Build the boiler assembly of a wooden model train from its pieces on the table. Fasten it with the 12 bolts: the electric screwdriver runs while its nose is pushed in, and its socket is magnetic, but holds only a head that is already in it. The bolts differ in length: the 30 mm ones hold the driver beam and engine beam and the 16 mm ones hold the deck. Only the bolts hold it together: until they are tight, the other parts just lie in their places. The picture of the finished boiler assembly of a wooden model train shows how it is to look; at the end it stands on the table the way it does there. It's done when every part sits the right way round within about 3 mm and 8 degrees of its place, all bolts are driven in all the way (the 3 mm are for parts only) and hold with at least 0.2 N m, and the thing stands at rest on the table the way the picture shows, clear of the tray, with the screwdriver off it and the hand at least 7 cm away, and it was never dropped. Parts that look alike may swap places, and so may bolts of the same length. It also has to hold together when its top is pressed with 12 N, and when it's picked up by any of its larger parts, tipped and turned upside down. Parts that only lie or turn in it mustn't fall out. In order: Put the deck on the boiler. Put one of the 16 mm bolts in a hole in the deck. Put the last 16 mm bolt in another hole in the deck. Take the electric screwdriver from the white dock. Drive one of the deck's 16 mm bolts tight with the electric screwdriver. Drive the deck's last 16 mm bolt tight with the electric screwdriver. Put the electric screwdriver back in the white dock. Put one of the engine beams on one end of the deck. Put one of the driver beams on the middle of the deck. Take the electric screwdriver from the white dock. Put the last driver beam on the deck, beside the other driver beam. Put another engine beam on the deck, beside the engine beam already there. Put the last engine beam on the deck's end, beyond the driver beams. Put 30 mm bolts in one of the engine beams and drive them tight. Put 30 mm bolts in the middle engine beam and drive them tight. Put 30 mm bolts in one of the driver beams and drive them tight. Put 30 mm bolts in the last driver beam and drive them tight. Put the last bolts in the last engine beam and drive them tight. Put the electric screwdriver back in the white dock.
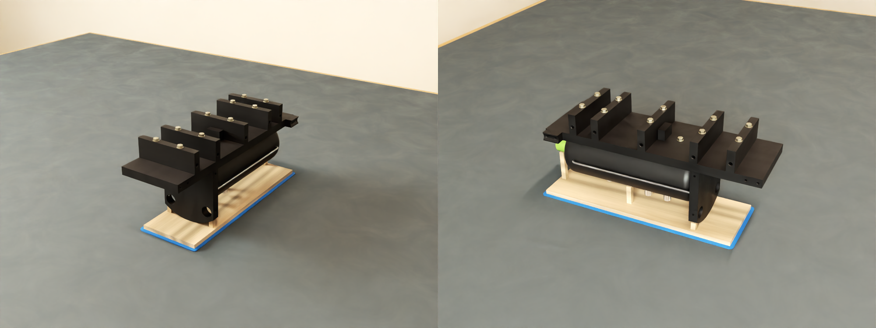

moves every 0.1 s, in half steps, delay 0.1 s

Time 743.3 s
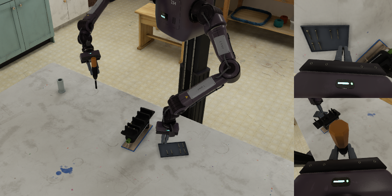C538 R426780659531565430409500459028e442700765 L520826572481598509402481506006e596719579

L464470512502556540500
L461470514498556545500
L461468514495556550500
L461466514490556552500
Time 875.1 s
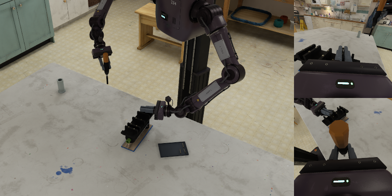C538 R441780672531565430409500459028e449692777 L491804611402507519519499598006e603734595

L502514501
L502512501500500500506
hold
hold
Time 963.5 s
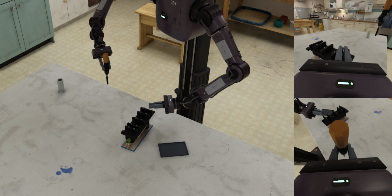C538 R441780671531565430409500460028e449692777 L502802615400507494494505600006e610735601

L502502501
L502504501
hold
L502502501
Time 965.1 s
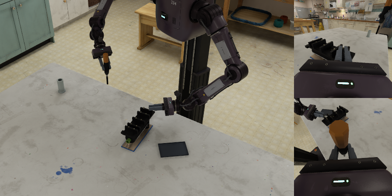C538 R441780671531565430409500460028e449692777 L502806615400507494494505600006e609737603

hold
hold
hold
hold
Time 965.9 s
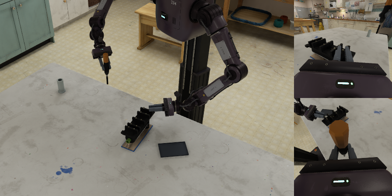C538 R441780671531565430409500460028e449692777 L502806615400507493494505600012e609737603

hold
hold
hold
hold
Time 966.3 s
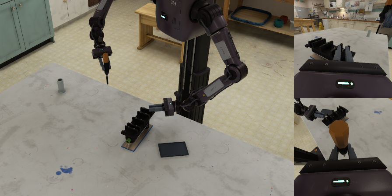C538 R441780671531565430409500460028e449692777 L502806615400507493494505600012e609737603

hold
hold
hold
hold
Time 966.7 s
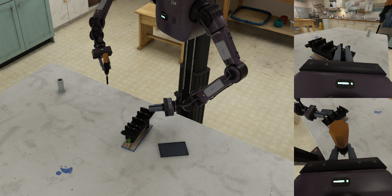C538 R441780671531565430409500460028e449692777 L502806615400507493494505600012e609737603

hold
hold
hold
hold
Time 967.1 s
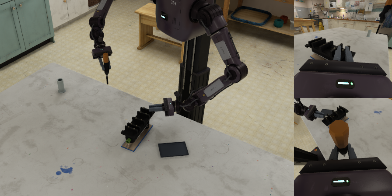C538 R441780671531565430409500460028e449692777 L502806615400507493494505600012e609737603

hold
hold
hold
hold
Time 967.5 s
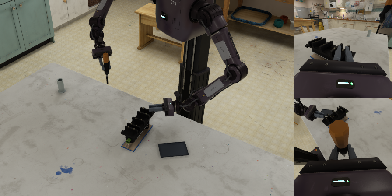C538 R441780671531565430409500460028e449692777 L502806615400507493494505600012e609737603

hold
hold
hold
hold
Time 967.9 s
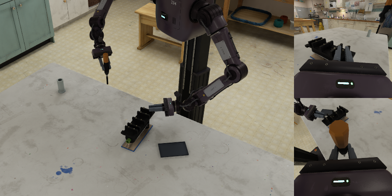C538 R441780671531565430409500460028e449692777 L502806615400507493494505600012e609737603

hold
hold
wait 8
R508496497 L508494501
R517494486 L519484502
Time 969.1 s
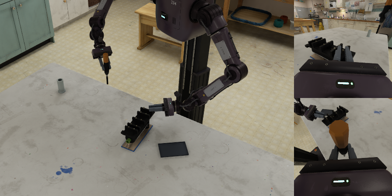C538 R441780671531565430409500460028e449692777 L502806615400507493494505600012e609737603

R533492471 L531472498
R548488456 L539458486
R560484443e484514476 L539458465500500500504
R567484438 L536474433
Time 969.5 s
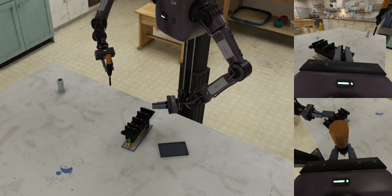C538 R449779663531565430409500460028e447694773 L509799613401508493494505600012e615728598

R568484436 L532490412500502500514e505466469
R569484437 L531496404
R569482437 L533496405499500502522
R569482438 L535496406
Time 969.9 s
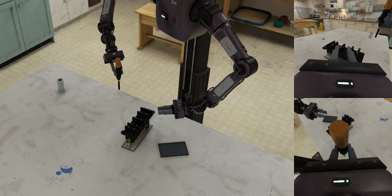C538 R464776649531565430409500460028e443701766 L516797594400508494495505600033e616722592

R569482438 L533496405500500500518
R569482438 L531496404
R567482438e484534432 L530496408
R565480437 L529496414
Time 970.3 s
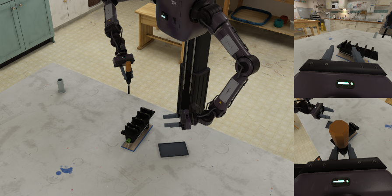C538 R479773634531565430409500460028e440710752 L523796572400508495495505600058e616719590

R564482439 L525496428
R565486441 L519498452
R557496451 L512498473500498500505
R541514468 L505498489
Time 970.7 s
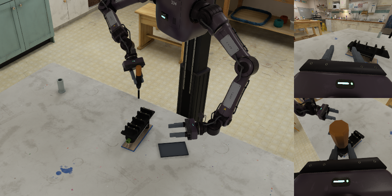C538 R493770620531565430409500459028e440718736 L528796558400508495495505600058e615720590

R522530484
R509532495498500499500
R501524503 L500498504498500499505
R500510504 L500498504498500499497
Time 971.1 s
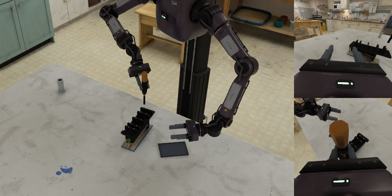C538 R497776616531565430409500460028e442722733 L528796557400508494494505600063e615720590

hold
R501498503
hold
hold
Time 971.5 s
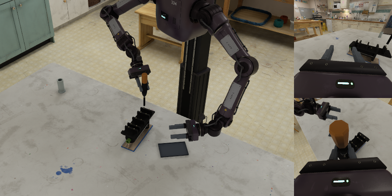C538 R497777616531565430409500460028e442722733 L528796557400508494494505600060e615720590

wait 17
R501500503e498494495
R500504504
R498506504
R498508504
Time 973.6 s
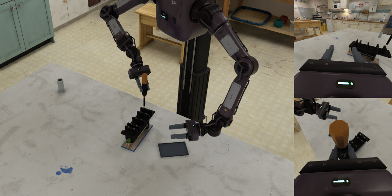C538 R497778616531565430409500460028e442721733 L528796557400508494494505600060e615720590

R500506504
hold
hold
hold
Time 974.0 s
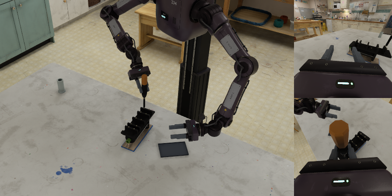C538 R497780616531565430409500460028e443722733 L528796557400508494494505600060e615720590

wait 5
R498498504
R498500504
hold
R501502503
hold
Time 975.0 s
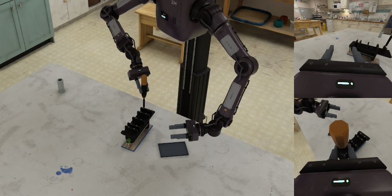C538 R497780616531565430409500460028e443722733 L528796557400508494494505600060e615720590

R500502504
hold
R500500504
R500500504
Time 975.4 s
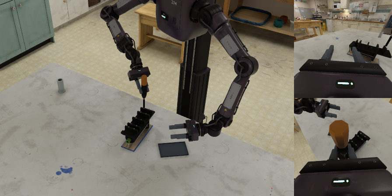C538 R497781616531564430409500460028e443722733 L528796557400508494494505600060e615720590

hold
R500502504
hold
hold
R500504504
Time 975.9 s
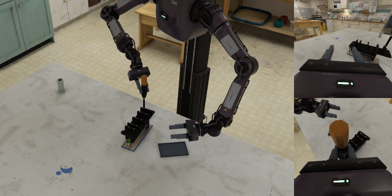C538 R497781616531564430409500460028e443722733 L528796557400508494494505600060e615720590

hold
R500504504
R499504506
hold
R499506506
R500508504
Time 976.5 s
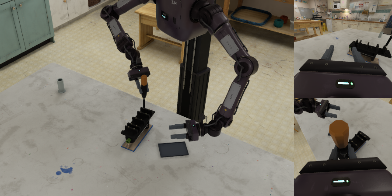C538 R497781617531564430409500460028e443722734 L528796557400508494494505600060e615720590

R500508504
R499508506
R499510506
R499512506
